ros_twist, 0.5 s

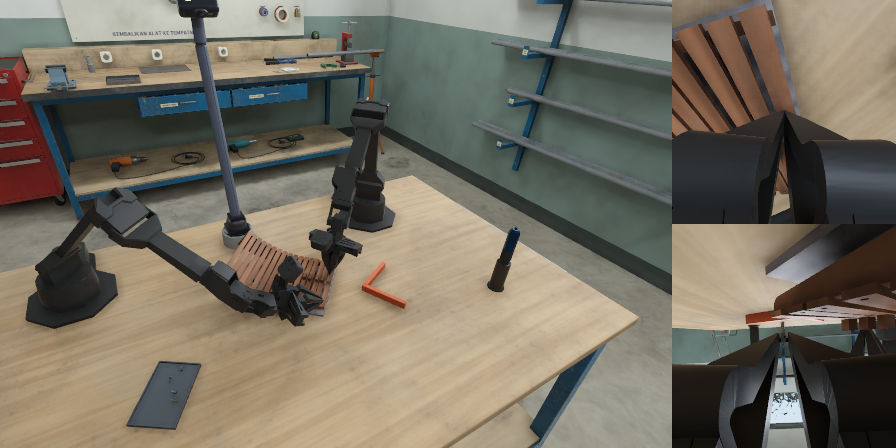R 420 83 58, 0 92 -39, -100 1 0, 6. L 324 168 48, 14 -22 -97, 85 53 0, 0. Camera 1048 -253 751, -72 43 -54, 49 87 4

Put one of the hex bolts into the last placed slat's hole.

right_twist: {linear: {x: 0.000, y: 0.000, z: -0.007}, angular: {x: 0.01, y: 0.00, z: 0.00}}
right_gripper: {position: 0.001}
left_twist: {linear: {x: 0.000, y: 0.000, z: 0.000}, angular: {x: 0.00, y: 0.00, z: 0.00}}
left_gripper: {position: 0.000}
